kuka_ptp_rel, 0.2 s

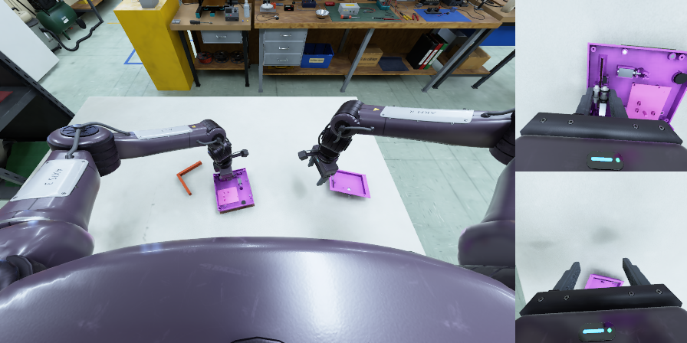R joints 93 47 -117 102 -65 -3 -140, 456 -230 151, 0 0 -100, 97 24 0, 78. L joints 72 28 -104 79 -62 -15 -117, 500 132 59, 8 0 -100, -97 -23 -7, 29. Torso joints 815. Base. Head 0 60. Camera 124 -1 749, 50 0 -87, 0 -100 0

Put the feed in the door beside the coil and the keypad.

L: PTP_REL {A1 -0.30, A2 -0.22, A3 -0.15, A4 -0.48, A5 0.39, A6 -0.04, A7 -0.25}
L: GRIP(0.0)
